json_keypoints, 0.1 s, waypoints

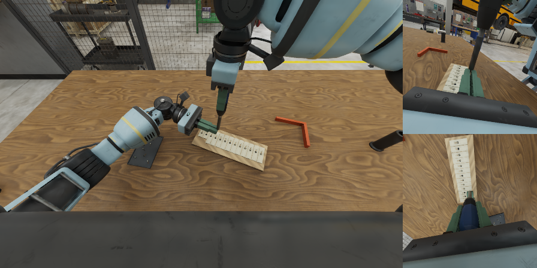R 486 -58 1009, 0 0 -100, -96 29 0, 28. L 491 -48 873, -41 -91 -10, -91 41 0, 3. Base. Head 0 55. Camera 200 0 1261, 57 0 -82, 0 -100 0
{"right": {"points": [485.7, -57.8, 1128.6, 509.3, -65.0, 1008.7, 462.9, -51.1, 1008.5]}, "left": {"points": [540.6, 60.5, 885.1, 480.9, -43.5, 872.9, 501.7, -52.9, 872.9]}, "base": [0.0, 0.0, 0.000], "head": [-0.001, 0.959]}

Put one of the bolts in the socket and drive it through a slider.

{"right": {"points": [485.8, -59.2, 1130.5, 495.7, -61.8, 1010.6, 476.5, -56.3, 1010.5]}, "left": {"points": [540.4, 60.7, 886.0, 479.8, -43.0, 874.4, 502.9, -53.4, 874.3]}, "base": [0.0, 0.4, 0.000], "head": [-0.009, 0.957]}
